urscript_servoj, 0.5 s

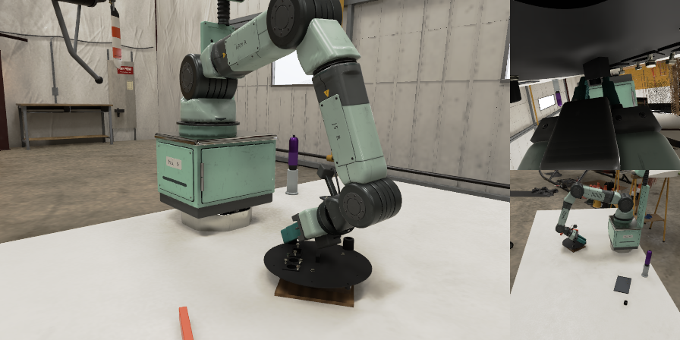R joints 7 70 5 90 2 78 6, 315 -29 819, -84 15 -53, -18 -98 0, 27. Camera 806 -572 1091, -74 65 -19, 66 75 2
servoj([0.1287, 1.2289, 0.0877, 1.5667, 0.0267, 1.3604, 0.1052])
rq_move(181)

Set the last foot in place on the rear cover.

servoj([0.1124, 1.1823, 0.0957, 1.5642, 0.0279, 1.3960, 0.1121])
rq_move(164)
